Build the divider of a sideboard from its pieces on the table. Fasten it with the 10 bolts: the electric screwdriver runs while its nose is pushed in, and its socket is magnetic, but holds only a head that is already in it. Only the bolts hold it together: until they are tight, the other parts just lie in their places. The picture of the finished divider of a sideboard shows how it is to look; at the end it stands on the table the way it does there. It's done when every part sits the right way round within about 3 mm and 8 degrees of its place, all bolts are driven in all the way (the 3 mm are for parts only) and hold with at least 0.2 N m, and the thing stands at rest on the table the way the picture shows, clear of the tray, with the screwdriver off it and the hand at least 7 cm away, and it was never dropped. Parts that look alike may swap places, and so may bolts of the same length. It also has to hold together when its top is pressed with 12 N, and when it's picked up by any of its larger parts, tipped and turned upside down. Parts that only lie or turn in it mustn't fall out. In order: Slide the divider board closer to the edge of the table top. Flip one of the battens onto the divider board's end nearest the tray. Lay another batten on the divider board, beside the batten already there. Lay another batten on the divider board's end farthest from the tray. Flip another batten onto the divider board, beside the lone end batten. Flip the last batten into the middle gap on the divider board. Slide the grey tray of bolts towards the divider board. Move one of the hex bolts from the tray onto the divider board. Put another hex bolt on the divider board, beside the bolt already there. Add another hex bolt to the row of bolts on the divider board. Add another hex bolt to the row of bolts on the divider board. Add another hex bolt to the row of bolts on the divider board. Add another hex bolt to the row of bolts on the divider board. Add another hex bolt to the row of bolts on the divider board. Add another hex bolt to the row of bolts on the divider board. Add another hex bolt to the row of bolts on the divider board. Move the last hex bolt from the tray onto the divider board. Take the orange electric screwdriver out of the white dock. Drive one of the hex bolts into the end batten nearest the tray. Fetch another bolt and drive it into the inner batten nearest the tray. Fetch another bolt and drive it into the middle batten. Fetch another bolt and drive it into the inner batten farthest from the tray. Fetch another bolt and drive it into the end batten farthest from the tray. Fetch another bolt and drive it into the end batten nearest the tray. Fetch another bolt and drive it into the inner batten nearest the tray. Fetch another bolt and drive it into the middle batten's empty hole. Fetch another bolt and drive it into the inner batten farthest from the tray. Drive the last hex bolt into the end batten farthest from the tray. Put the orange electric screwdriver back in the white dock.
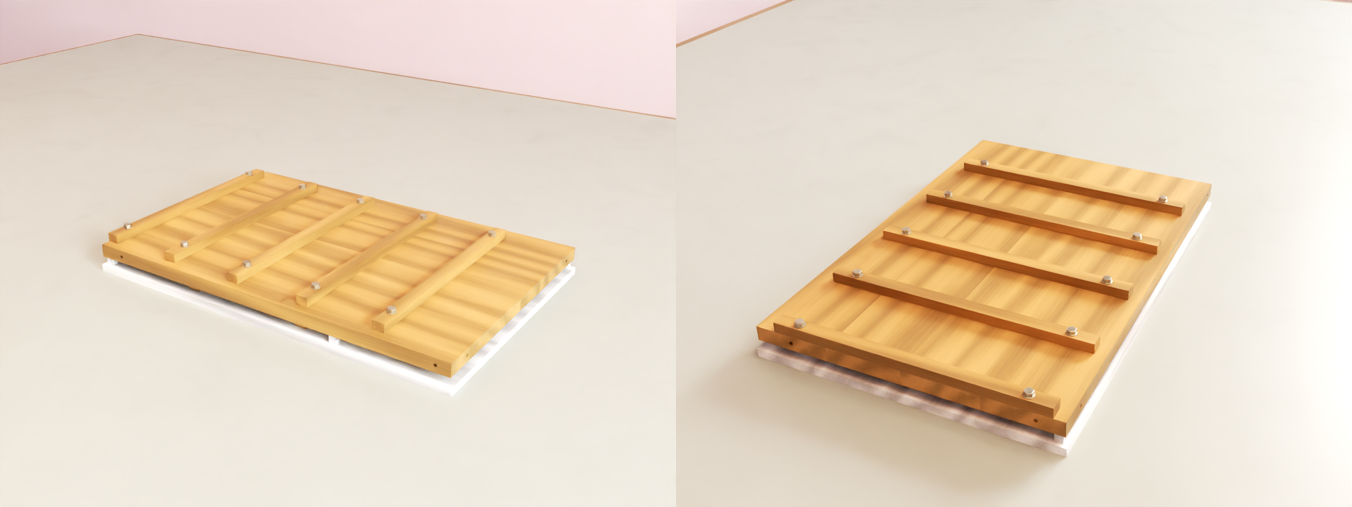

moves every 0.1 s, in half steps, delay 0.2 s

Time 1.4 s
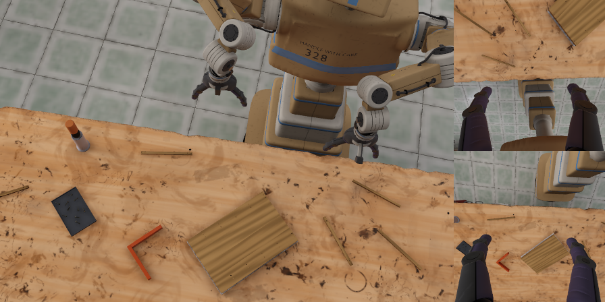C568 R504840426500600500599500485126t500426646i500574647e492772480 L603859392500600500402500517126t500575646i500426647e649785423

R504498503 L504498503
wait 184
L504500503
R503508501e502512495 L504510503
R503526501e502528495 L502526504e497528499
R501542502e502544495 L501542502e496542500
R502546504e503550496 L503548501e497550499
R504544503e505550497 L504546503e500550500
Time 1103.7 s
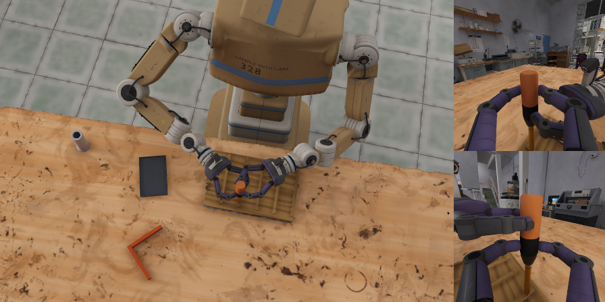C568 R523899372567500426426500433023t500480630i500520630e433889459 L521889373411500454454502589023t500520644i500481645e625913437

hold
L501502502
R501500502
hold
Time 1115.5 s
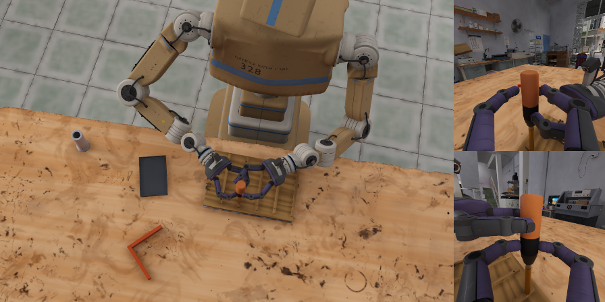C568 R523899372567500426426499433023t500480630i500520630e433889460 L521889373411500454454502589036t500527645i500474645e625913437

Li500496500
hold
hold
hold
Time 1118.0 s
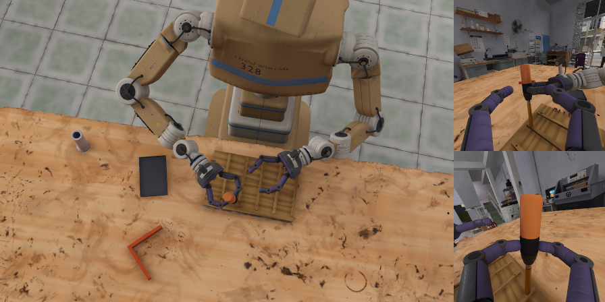C568 R516900366567499426429531436023t500480630i500520630e432889460 L534889379411500454454502589056t500537646i500464647e638913442

R495494494505500493500
R498490496e505506502
R498490501
R498490501e504508503
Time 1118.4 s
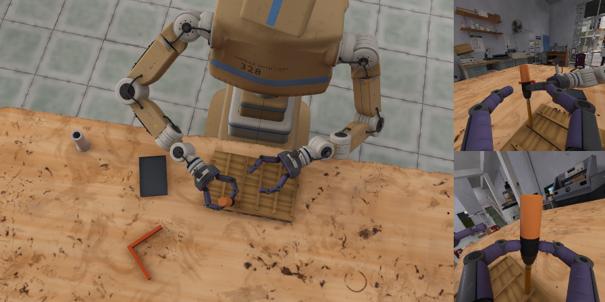C568 R514900364567499426432540438023t500480630i500520630e432889460 L534889379411500454454502589056t500537646i500464647e638913443

R500490500
R501490502
R501492502
hold
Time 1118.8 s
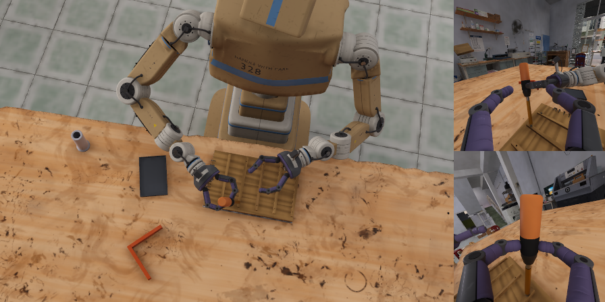C568 R514899364567499426432539438023t500480630i500520630e433891461 L534889379411500454454502589056t500537646i500464647e638913443

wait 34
R501494502
R498490501e503504501 L497498504
R493484499 L495502507502500499500i500499500
R491480500496498506500 L492506511501502497500
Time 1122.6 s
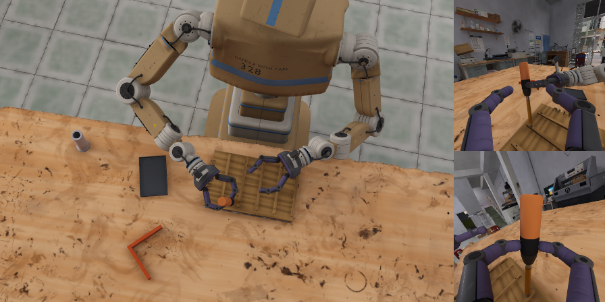C568 R513898364567499426432539438023t500480630i500520630e433891461 L534889379411500454454502589056t500537646i500464647e638913443

R488478504491494513500 L489508514501502497500
R485480510485488523500 L487510518501502497500
R479486515480484532500 L484510522502502495500
R477492521475482539500 L482512522502502495500
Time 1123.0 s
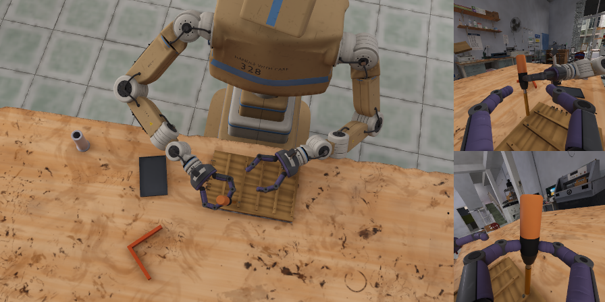C568 R511895364569501428431532435023t500480630i500520630e431889461 L532891382411502455455501589056t500537646i500464647e636914443

R478498522472480543500 L483512520503502496500
R479500524470478547500 L484514517502502495500
R479498524469478545500 L484512517502504495500
R479498524470478542500 L485512519
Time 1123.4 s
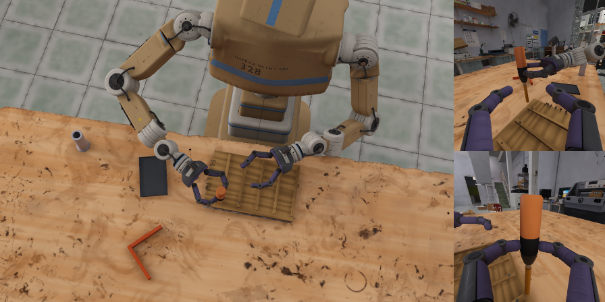C568 R506895368577510437437497423023t500480630i500520630e425881462 L528894386410506457457502590056t500537646i500464647e634915444

R480500523472476541500 L488512520503502496500t500501500i500499500
R482502522469476540500 L488512520502502495500
R480504523469476540500 L488512520502502495500
R479504524469474540500 L488512520502502495500
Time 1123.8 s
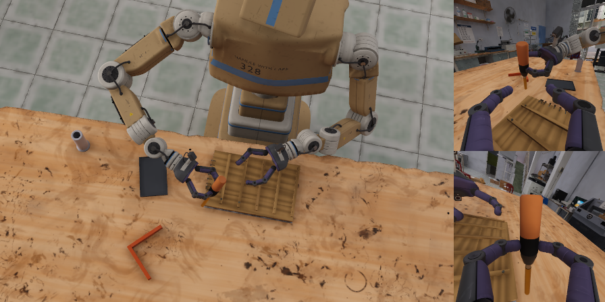C568 R502896374582522447457461418023t500480630i500520630e421872463 L524897390409510459459502591057t500537646i500464647e632916445

R479504524469472540500 L485508519502504495500
R480506523471472539500 L482510518
R480506523471472539500 L483512520503502496500
R481506525470472538500t500514492 L486512521502502495500
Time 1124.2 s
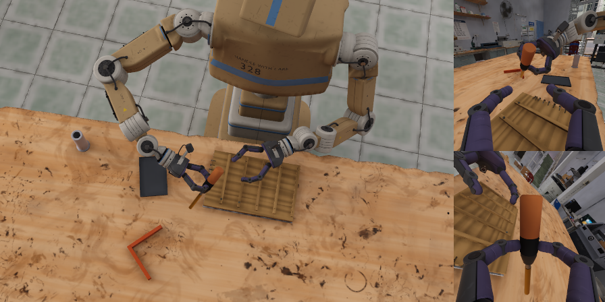C568 R497898379583535456489434426023t500480630i500519630e418865464 L520900393409514461461502592058t500538646i500463647e630917446

R482504527470470538500 L486512521502502495500
R480504528470468538500e498462496 L486514521502502495500
R480506528472468537500 L488512520503502496500t500501500i500499500
R480508528470466538500 L486512521503504496500
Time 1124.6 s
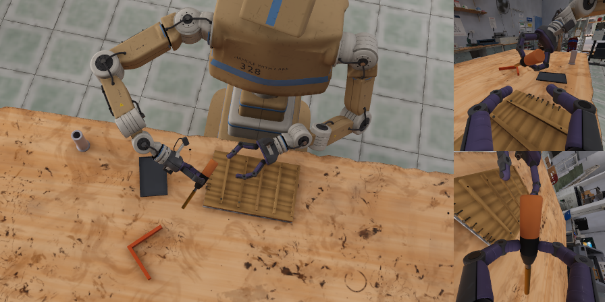C568 R492901385579549464524420445023t500480630i500519630e417858464 L517904397409518462462502592058t500538646i500463647e627918448

R482508527472466537500 L486514521502504495500
R481508525472466537500 L486514521
R482508527473464536500 L486512521500502496500
R483508529473462536500 L485512519502502495500
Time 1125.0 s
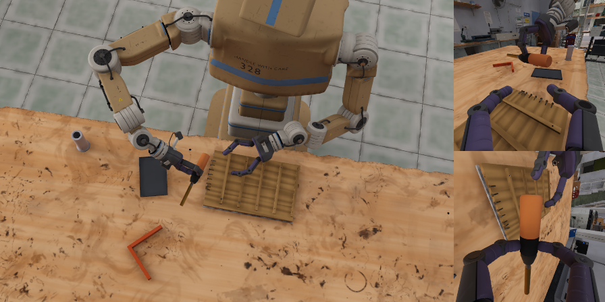C568 R487904390572562470556422473023t500480630i500519630e416852464 L513908402409521464464502593059t500538646i500463647e625918449

R484508526475462535500 L486512516502502495500
R483512524477462534500 L487512518503502496500
R485510523480466530500 L487508518503502496500
R493504513489482519500
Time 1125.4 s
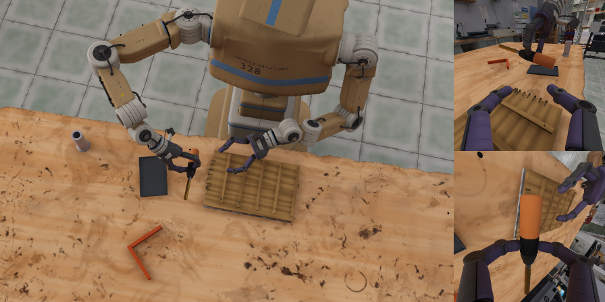C568 R482907396562575475578438507023t500480630i500519630e416847464 L509911405409525466465502594059t500538646i500462647e622919451

hold
R503496501 L503498501
hold
hold
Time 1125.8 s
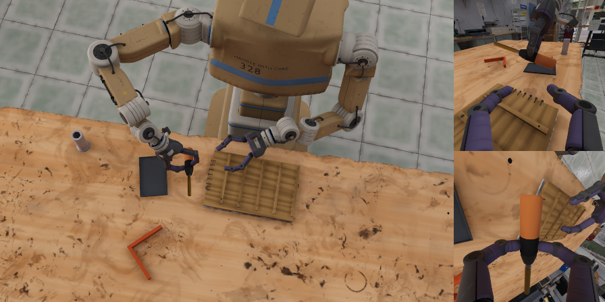C568 R480909398556580477583448520023t500480630i500519630e417844464 L508912407409526467466502594059t500538646i500462647e620920451

R498498505496494504500 L500500504
R489504514488478517500 L493506513501502497500
R481510525483464529500i500479487e506476495 L488510520
R480512530481458534500 L486512521503502496500e488502499
R481514530482456536500e508480494 L486512521502504495500
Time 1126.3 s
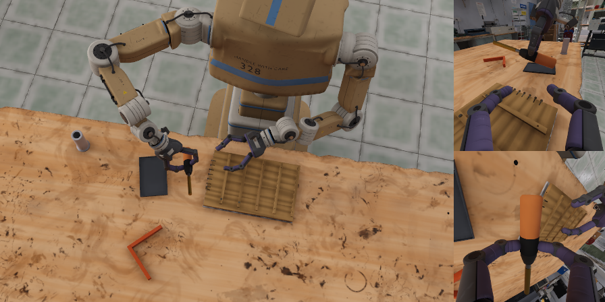C568 R479910399553582478584453528023t500480630i500519630e417844464 L507913408409527467467502594059t500538646i500462647e620920452

R481520530487456536500 L485514519502504495500e482510496
R482512527488456533500 L484506517501502497500
R481518530488456533500 L483510520502502495500
R480522530490456534500 L487514518502502495500
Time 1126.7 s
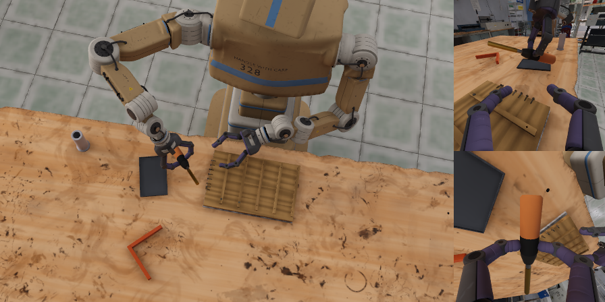C568 R474914405538591481578480559023t500480630i500520630e418839463 L504917412410531470469502595059t500538646i500462647e617921452

R480520530493454535500 L486512516502502495500
R481520530495454534500 L486512516
R480522528497454533500 L489510514501502497500
R483522524497458530500 L495510512
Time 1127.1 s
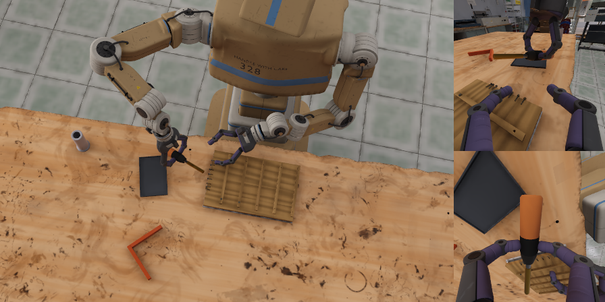C568 R468920411520597484555502583023t500480630i500520630e420836461 L500920416410534472470501596059t500538646i500462647e614921454

R489524519499466525500 L498510505
R498524514500478518500 L502508504
R506522508500488509500 L502506504500500500500
R511518504500494504500 L502504504
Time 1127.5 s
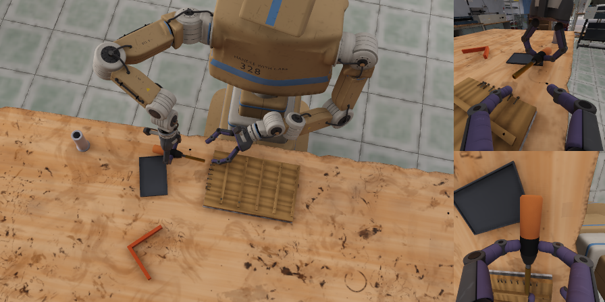C568 R464926416503599485525513596023t500480630i500520630e424836456 L498923418411536473471501596059t500538646i500462647e612921455

R509510500 L501502502
R509504500 L501500502
hold
hold
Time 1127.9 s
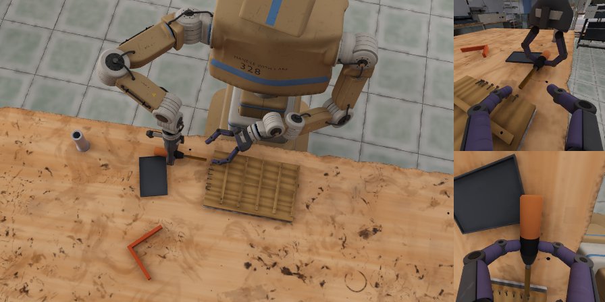C568 R465931417499599486518514597023t500480630i500520630e426838452 L498924418411536473471501596059t500538646i500462647e613921456

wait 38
Ri500479488
hold
hold
hold
hold
hold
hold
hold
hold
hold
hold
hold
hold
hold
hold
hold
hold
hold
hold
hold
hold
hold
hold
hold
hold
hold
R506496504 L504500504
R509496504 L505502509
R513496507 L505504511
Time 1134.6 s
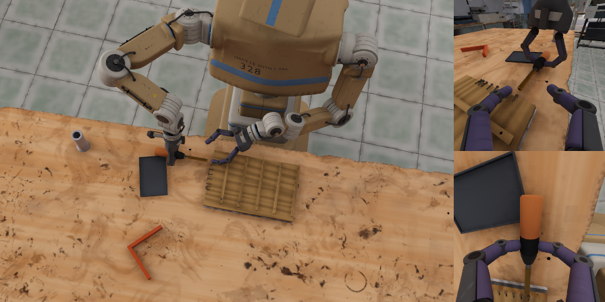C568 R466931417499599486519514597023t500480630i500520630e426838452 L498924418411536473471501596059t500538646i500462647e613921456

R513496507498502501500 L505506511
R511496504 L504506507
R507496501500500500500 L502504504
R505494502 L501504502
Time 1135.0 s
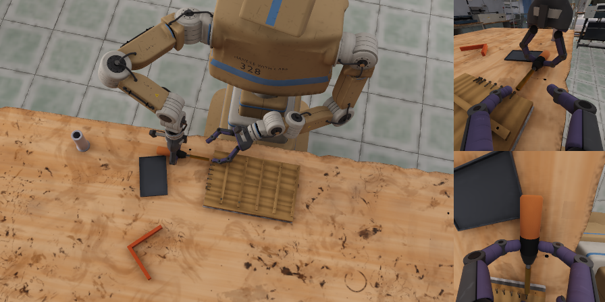C568 R468931418499599485519515597023t500480630i500520630e427838451 L498926420411536473471501596059t500538646i500462647e614922458

R505494502
L504498503
hold
hold
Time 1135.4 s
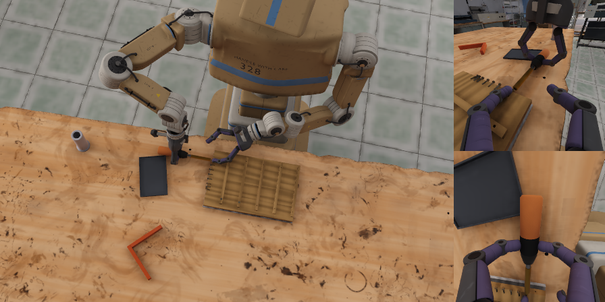C568 R469931417499599485519515597023t500480630i500520630e428838450 L498927420411536473471501596059t500538646i500462647e614922458

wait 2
L501498502
L501502502
L503504501
Rt500514491 L503506501
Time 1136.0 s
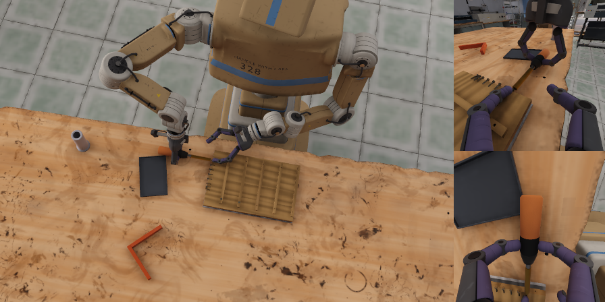C568 R469931417499599485519515597023t500480630i500520630e428838450 L499927420411536473471501596059t500538646i500462647e614922458

L503506501
hold
hold
hold
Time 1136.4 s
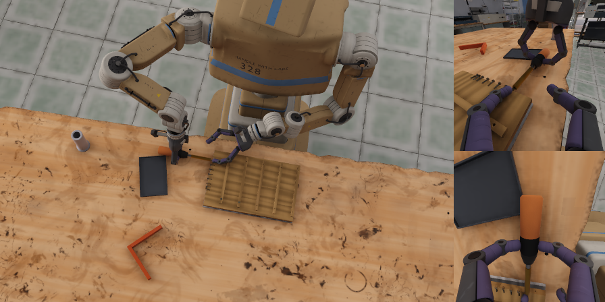C568 R469931417499599485519515597023t500480630i500520630e428838450 L498928420411535472471502596059t500538646i500462646e614922459

Rt500514492
hold
hold
Le488502522
hold
L502504504
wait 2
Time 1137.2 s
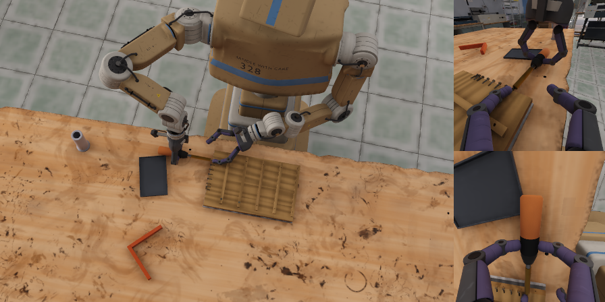C568 R469931417499599485519515597023t500480630i500520630e428838450 L498928420411535472471502596060t500538646i500462646e613922461

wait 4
Li500501500
Li500502501
hold
hold
hold
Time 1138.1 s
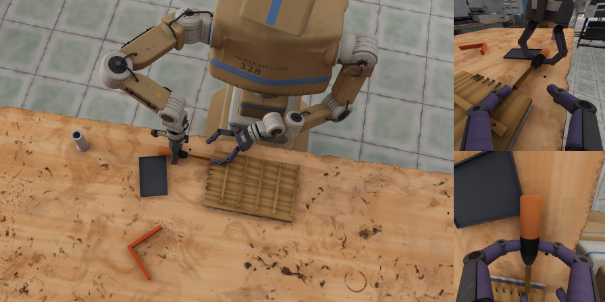C568 R469931417499599485519515597023t500480630i500520630e428838450 L498928420411535472471502596060t500538646i500462647e613922462

Li500502500
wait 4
Li500502499
hold
hold
hold
